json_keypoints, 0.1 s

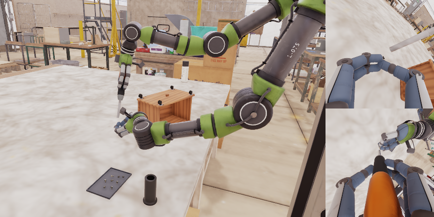R 726 53 292, -8 50 -86, -61 66 44, 19, tips 0 -19 144, 12 19 145, -12 15 146. L 699 123 145, 84 -36 -41, -14 -86 48, 0, tips 0 4 128, 12 -3 130, -12 -4 131. Base. Camera 247 913 565, 30 -89 -35, -94 -33 4
{"right": {"points": [735.9, -7.6, 395.5, 737.7, 40.2, 283.8, 714.2, 65.7, 301.0], "thumb": [0.0, -19.0, 144.2], "index": [11.5, 18.5, 145.5], "middle": [-11.5, 15.1, 146.2]}, "left": {"points": [598.0, 166.6, 194.3, 697.2, 114.5, 150.2, 699.9, 131.7, 140.5], "thumb": [0.0, 4.4, 128.5], "index": [11.5, -3.2, 130.2], "middle": [-11.5, -4.0, 130.8]}, "base": [0.0, 0.0, 0.000]}

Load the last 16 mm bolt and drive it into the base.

{"right": {"points": [734.5, -8.3, 395.6, 732.1, 44.3, 287.1, 717.8, 60.1, 297.7], "thumb": [0.0, -0.8, 136.9], "index": [11.5, 3.2, 138.8], "middle": [-11.5, 1.2, 141.1]}, "left": {"points": [597.8, 166.5, 194.5, 697.1, 114.4, 150.5, 699.8, 131.7, 140.8], "thumb": [0.0, 4.3, 128.5], "index": [11.5, -3.2, 130.5], "middle": [-11.5, -3.0, 130.2]}}
